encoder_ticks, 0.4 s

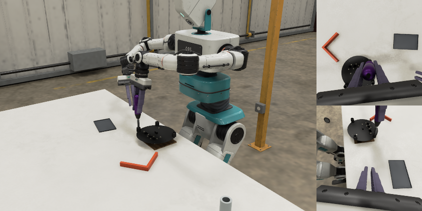R joints 16 80 -31 125 -85 57 -40, 365 -234 102, 16 52 -84, 96 -29 0, 12. L joints 96 10 -96 96 -95 85 -90, 442 -22 160, 18 1 -98, 5 -100 0, 33. Torso joints 348. Base. Camera 1081 1237 751, -48 -79 -38, -85 52 -2
2231,2963,1695,3472,1079,2692,1590,12,3137,2156,959,3144,964,3011,1023,33,348,0,0,2048

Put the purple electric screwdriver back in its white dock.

2231,2964,1695,3473,1078,2691,1591,12,3168,2171,987,3152,1002,3043,1019,23,348,0,0,2048
